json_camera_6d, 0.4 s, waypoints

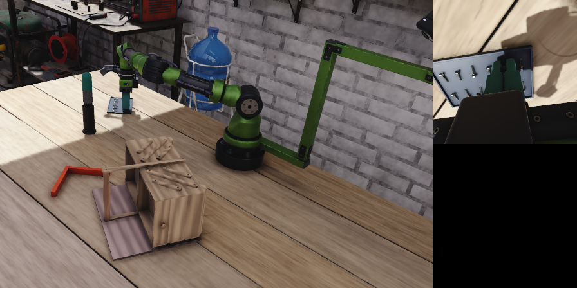R -365 -159 1598, -12 87 48, 16 49 -86, 6. Camera 708, 12 -87 -49
{"arm": {"position": [-0.365, -0.159, 1.598], "rotation": [0.980, 0.025, 0.195, 0.158, 0.494, -0.855], "gripper": 0.006}}

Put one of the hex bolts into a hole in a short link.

{"arm": {"position": [-0.367, -0.151, 1.603], "rotation": [0.990, 0.065, 0.125, 0.078, 0.490, -0.869], "gripper": 0.000}}
